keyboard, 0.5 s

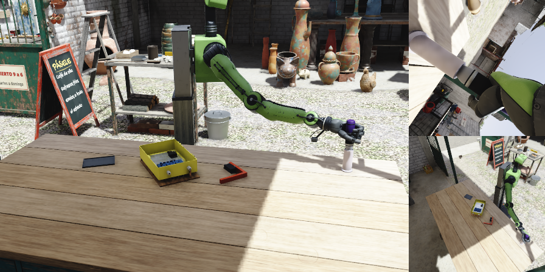R 619 660 1600, 33 8 -94, 94 6 34, 0, tips 33 51 114, 20 38 78, 5 41 81, -10 38 86. Base. Camera 1590, -1 37 93, 100 3 0

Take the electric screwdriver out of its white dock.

> thumb 1 5 -7 index 0 2 -3 middle 0 1 -5 ring 0 2 -8
